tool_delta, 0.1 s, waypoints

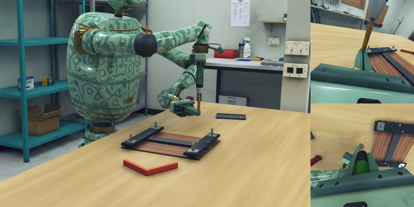R 193 272 1842, 0 100 0, -11 0 -99, 30. L 187 412 1850, 62 13 -78, -78 0 -62, 3. Base. Camera 502, 0 20 98, 100 -2 0

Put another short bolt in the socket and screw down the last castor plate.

R499500499500500500471 L499499501500500499515 B500500500
